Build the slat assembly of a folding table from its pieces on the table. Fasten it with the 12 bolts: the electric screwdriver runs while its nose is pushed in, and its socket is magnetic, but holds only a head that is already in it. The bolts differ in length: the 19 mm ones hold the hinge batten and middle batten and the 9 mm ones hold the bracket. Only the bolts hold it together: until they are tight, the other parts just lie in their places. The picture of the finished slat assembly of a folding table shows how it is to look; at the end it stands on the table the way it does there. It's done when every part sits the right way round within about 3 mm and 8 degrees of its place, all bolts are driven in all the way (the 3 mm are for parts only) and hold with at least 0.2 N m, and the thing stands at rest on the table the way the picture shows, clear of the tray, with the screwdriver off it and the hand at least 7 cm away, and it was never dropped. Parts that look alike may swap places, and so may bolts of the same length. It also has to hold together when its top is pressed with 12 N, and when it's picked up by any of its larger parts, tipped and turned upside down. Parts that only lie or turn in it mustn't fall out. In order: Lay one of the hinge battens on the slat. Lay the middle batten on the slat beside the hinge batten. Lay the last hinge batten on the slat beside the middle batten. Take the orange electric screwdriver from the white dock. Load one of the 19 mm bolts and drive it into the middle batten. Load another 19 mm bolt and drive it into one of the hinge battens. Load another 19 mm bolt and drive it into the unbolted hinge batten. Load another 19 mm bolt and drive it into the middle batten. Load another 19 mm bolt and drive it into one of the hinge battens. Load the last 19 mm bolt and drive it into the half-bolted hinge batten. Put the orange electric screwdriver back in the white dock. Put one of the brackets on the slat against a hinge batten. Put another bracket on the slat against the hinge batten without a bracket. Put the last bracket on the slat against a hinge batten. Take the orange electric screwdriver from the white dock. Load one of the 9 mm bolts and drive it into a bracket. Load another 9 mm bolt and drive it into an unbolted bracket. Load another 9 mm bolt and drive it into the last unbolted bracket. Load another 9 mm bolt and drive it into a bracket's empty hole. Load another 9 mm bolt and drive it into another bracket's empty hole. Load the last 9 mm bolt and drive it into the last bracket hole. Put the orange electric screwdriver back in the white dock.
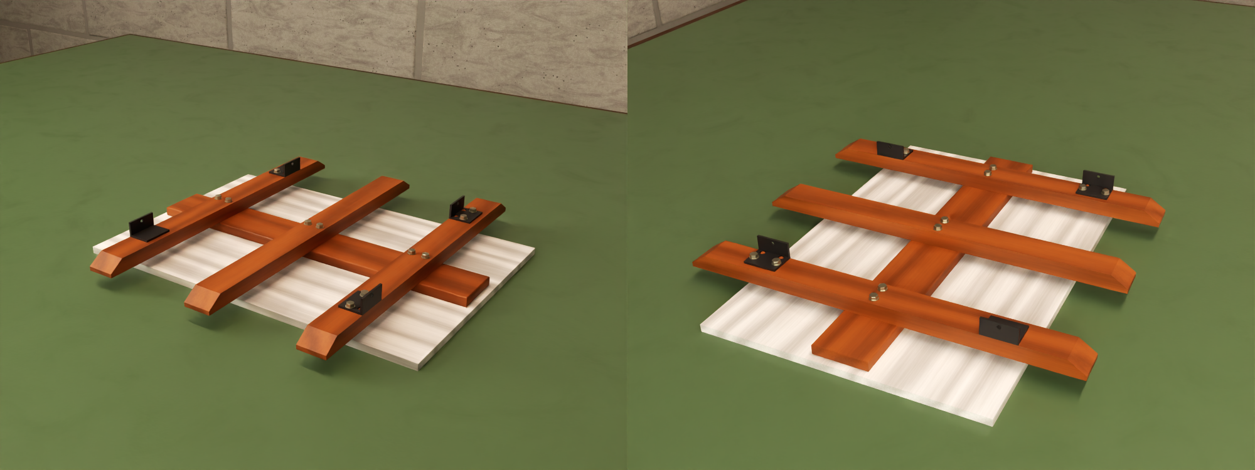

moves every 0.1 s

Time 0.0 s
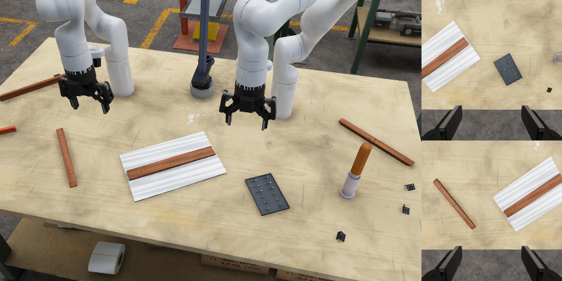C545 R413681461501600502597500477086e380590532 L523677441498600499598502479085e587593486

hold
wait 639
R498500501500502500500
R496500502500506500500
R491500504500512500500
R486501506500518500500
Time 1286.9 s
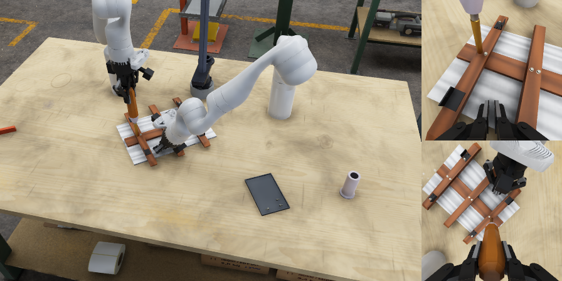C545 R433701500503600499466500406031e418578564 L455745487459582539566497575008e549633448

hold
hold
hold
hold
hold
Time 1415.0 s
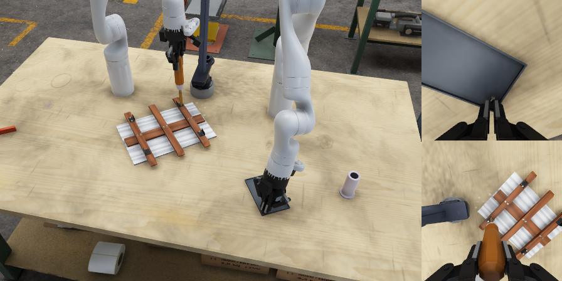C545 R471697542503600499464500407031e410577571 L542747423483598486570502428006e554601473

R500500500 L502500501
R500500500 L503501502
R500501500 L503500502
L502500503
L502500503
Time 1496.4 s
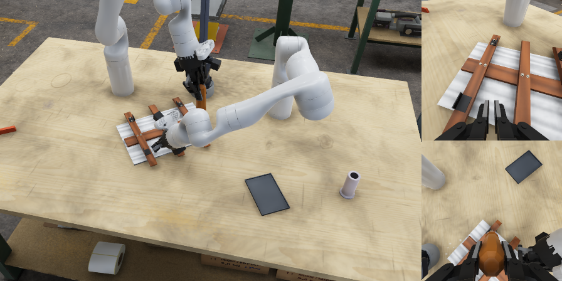C545 R492697499526596490462501408031e438581565 L455738485455573551572496569008e563652438

hold
hold
hold
hold
hold
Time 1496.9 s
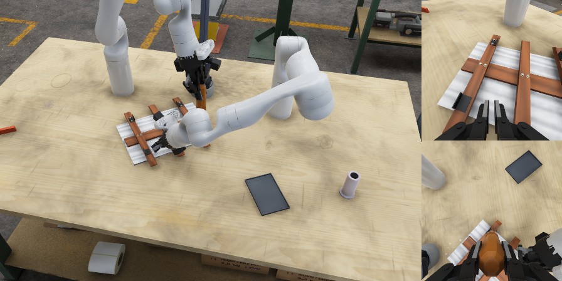C545 R492697499526596490462501408031e438581565 L455738485455573551572496569008e563652438

hold
hold
hold
hold
hold
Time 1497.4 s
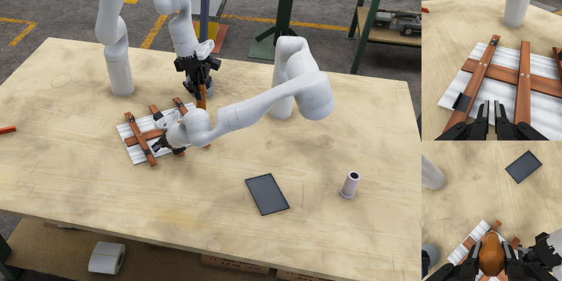C545 R492697499526596490462501408031e438581565 L455738485455573551572496569008e563652438

hold
hold
hold
hold
hold
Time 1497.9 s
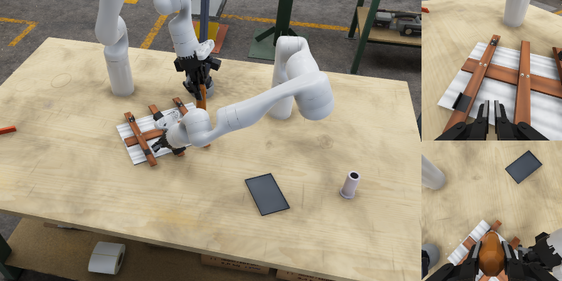C545 R492697499526596490462501408031e438581565 L455738485455573551572496569008e563652438

hold
hold
hold
hold
hold
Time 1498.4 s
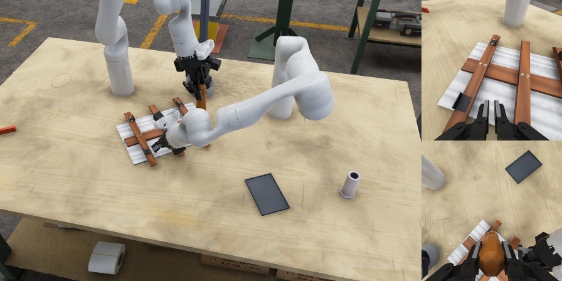C545 R492697499526596490462501408031e438581565 L455738485455573551572496569008e563652438

hold
hold
R500500500 L500500500498500499500
R500501500 L500501500496499498500
R499502501 L499504502495498498500
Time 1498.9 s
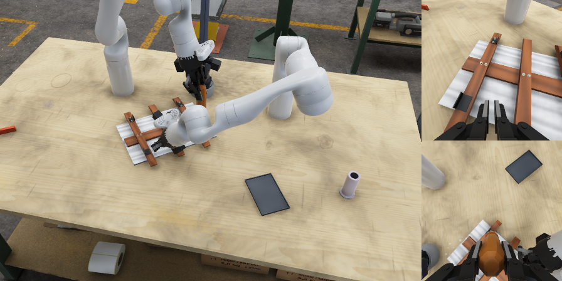C545 R492697500526596490462501408031e438581565 L455739485456576548571498570008e562649439

R499503501 L500509502494498497500
R499504501 L500511502495498498500
R499505501 L500512500497499499500
R499505501 L501511500
L500508501499500500500
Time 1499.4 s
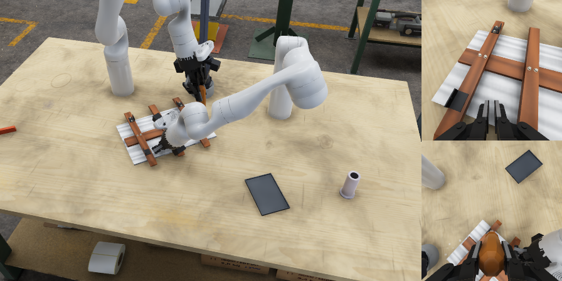C545 R492698500526596490462501408031e437581565 L455744485457579543570500571008e558645441

R499504501 L500506500
L500504500
hold
R499504500 L501503499
hold
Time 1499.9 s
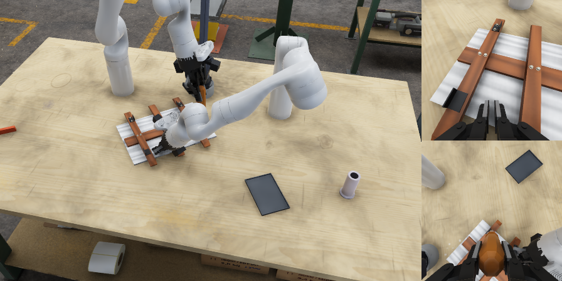C545 R492698500526596490462501408031e437581565 L455745485456579542570501571008e557645441

hold
R500504501
hold
hold
R499505501
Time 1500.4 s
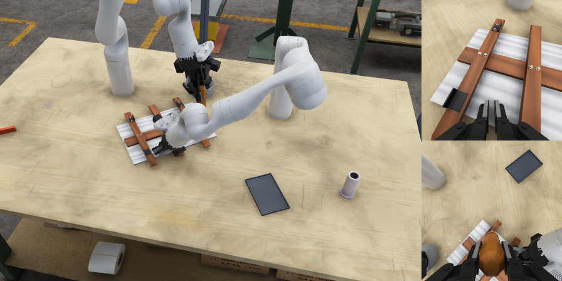C545 R492698500526596490462501408031e438581565 L455745485456579542570501571008e557646441

hold
hold
hold
hold
hold
